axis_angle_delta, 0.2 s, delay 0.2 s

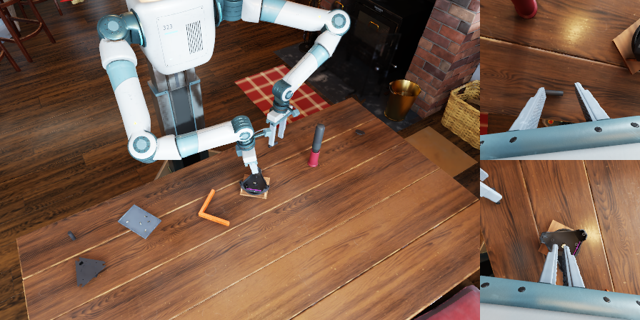R 546 73 129, 0 21 -98, 92 -38 -8, 11. L 402 277 72, 5 -9 -99, 34 -93 10, 62. Base. Camera 1318 -409 1220, -58 31 -75, 49 87 -2

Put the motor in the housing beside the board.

right position: 0.1 -3.3 -1.9; rotation: -0.69 -0.10 0.72 17.2; gripper: 0.0
left position: -2.4 0.6 -2.5; rotation: 0.35 0.13 -0.93 15.9
base: 0.0 0.0 0.0
